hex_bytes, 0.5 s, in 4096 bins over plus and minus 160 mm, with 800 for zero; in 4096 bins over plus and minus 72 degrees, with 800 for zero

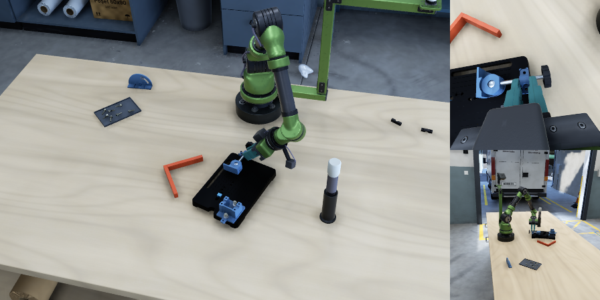R 16 1226 1236, -57 74 35, 52 0 85, 16. Camera 1287, -4 70 71, 100 5 0

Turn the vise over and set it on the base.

7B47FD84E827840802FFF
